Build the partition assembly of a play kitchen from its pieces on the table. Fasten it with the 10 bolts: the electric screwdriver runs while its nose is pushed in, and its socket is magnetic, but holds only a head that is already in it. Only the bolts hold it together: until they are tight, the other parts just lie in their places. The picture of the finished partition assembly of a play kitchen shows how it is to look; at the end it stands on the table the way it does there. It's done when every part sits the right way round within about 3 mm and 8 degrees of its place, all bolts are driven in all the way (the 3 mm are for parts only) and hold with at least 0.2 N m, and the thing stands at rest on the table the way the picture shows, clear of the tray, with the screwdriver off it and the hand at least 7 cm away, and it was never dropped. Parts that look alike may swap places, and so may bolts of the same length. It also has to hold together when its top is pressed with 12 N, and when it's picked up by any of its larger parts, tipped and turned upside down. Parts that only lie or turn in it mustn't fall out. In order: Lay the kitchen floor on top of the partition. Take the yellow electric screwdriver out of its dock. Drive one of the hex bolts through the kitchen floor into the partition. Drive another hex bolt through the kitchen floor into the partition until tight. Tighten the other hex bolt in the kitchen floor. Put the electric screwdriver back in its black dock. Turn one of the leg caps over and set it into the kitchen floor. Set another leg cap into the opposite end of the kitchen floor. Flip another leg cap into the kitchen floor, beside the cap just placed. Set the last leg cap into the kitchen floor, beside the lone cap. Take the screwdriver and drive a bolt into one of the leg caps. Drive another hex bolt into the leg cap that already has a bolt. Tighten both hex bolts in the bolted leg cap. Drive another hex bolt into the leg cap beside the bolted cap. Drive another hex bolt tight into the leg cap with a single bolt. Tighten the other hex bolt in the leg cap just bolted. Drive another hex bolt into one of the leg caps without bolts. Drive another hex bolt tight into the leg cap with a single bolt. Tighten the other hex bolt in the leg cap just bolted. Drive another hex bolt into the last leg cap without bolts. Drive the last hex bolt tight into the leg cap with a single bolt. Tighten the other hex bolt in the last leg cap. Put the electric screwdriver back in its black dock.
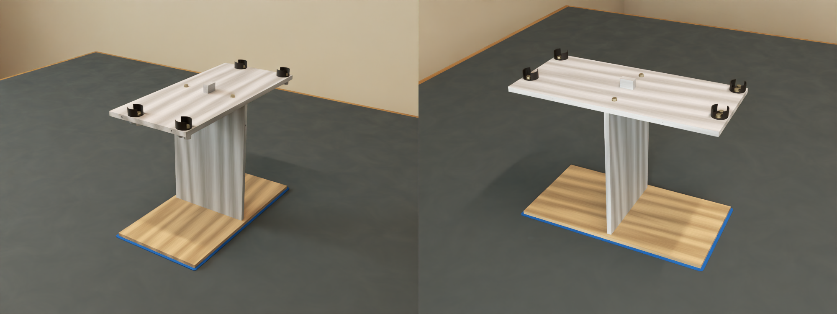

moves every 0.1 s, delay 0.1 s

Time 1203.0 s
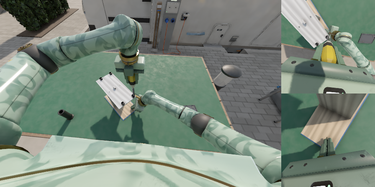C557 R482668327444582506511500599002e563600277 L489591326502600503599498490033e419550315 E505557

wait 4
L500499500
L500498500
L500497500
hold
L501499499
L501500498
L500500498
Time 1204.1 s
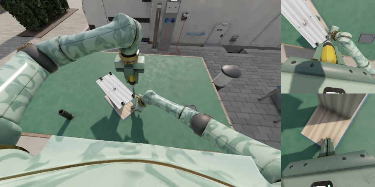C557 R482668327444582506511500599002e563600277 L489591326502600503599498490033e419550315 E505557

L499500499
L499500501
hold
L500500501
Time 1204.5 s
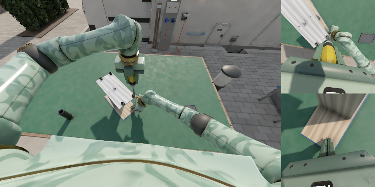C557 R482668327444582506511500599002e563600277 L489591325502600503599498490033e419550315 E505557

L501500501
L501500500
hold
L499499499
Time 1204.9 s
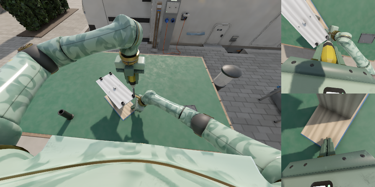C557 R482668327444582506511500599002e563600277 L489591326502600503599498490033e419550315 E505557

L499500499
hold
hold
hold
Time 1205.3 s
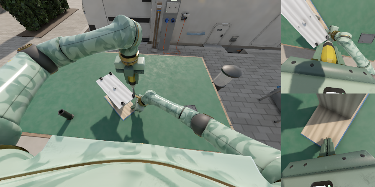C557 R482668327444582506511500599002e563600277 L489591325502600503599498490033e419551315 E505557

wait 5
L499502499
L499503499
L499504500
L500504500
L500504500
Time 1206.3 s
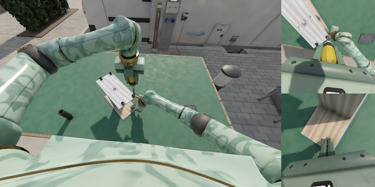C557 R482668327444582506511500599002e563600277 L489592325503600503599498490033e418551315 E505557

hold
hold
hold
hold
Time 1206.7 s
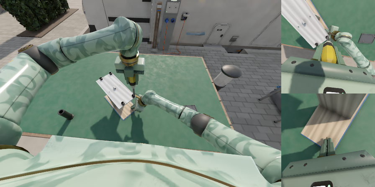C557 R482668327444582506511500599002e563600277 L489592326502600503599498490033e419551315 E505557

L500503499
hold
hold
L500502500
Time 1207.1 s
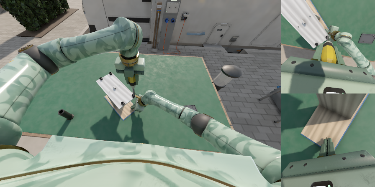C557 R482668327444582506511500599002e563600277 L489592325502600503599498490033e419551315 E505557

hold
hold
hold
hold
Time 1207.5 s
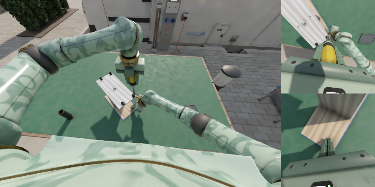C557 R482668327444582506511500599002e563600277 L489592325502600503599498490033e419551315 E505557

hold
hold
hold
L500501500
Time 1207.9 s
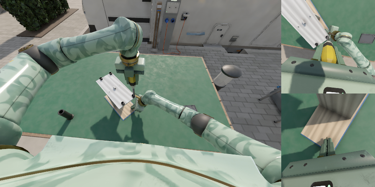C557 R482668327444582506511500599002e563600277 L489592325502600503599498490033e419551315 E505557

L500500500
L499500500
hold
hold
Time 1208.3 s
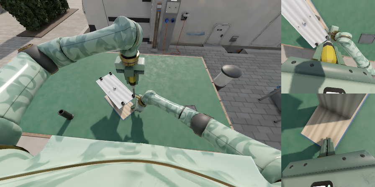C557 R482668327444582506511500599002e563600277 L489592325502600503599498490033e419551315 E505557

L500501500
hold
hold
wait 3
L500500500
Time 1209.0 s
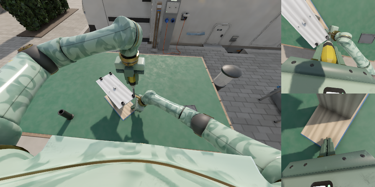C557 R482668327444582506511500599002e563600277 L489592326502600503599498490033e419551315 E505557

L499499500
L499495499
L500490499
L502484498500500499500
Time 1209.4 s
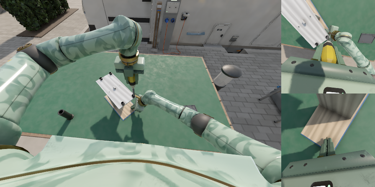C557 R482668327444582506511500599002e563600277 L489591325502600503599498490033e418550314 E505557

L505480496500500497500
R501500500 L509479493500500494500
R503497500 L513479489499500492500e501499500
R507491499500500501500 L515481486499500490500
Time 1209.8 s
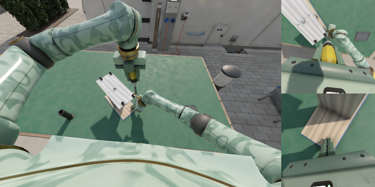C557 R483668327444582506511500599002e563600277 L492583323508600503599492490033e418546315 E505557

R510482498501500503500 L515484485499500490500
R514474495501500506500 L513488487499500492500
R518468493500499510500 L509491491499500494500
R520464492501499513500 L506494495
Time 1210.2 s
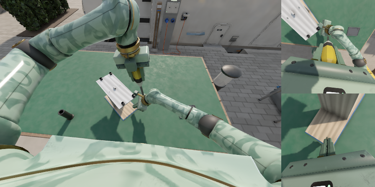C557 R489658326437578507511500599002e575600274 L498577318522598501597478490033e419548315 E505557

R520459491501499516500
R520455490501500517500
R519454489501500518500
R518455489502499518500
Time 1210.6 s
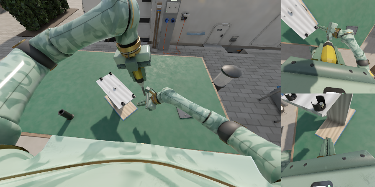C557 R497640322422562509511500599002e591599267 L499577317522597501597478490033e419547315 E505557

R518455489502499518500
R518456489501499517500
R517460490501500516500
R513468492501500513500
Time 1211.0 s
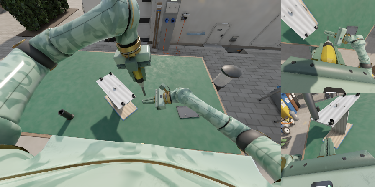C557 R504624318411544509510501599002e600597261 L499577317522597501597478490033e419547315 E505557

R508478494501500509500
R504487497501499505500
R502494499
R500498499500500501500
